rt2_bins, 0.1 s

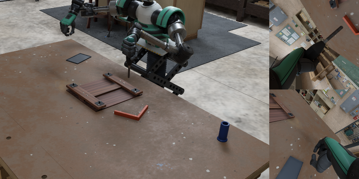R 585 -183 937, 0 0 -100, 97 26 0, 0, tips 17 36 107, 18 58 108, 7 43 74, -10 40 66, -22 39 60. L 643 507 1058, 19 98 -10, -96 20 19, 0, tips 36 -65 102, 20 -36 70, 6 -34 70, -9 -30 67, -21 -28 66. Base. Camera 1723 1672 1714, -60 -65 -47, -75 66 5

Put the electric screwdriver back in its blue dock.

0 128 128 128 128 128 128 255 128 128 128 128 128 128 128 128 128 128 128 128 128 128 128 127 129 129 128 128 129 255 128 128 128 128 128 128 128 128 128 128 128 128 128 128 128 128 128 128
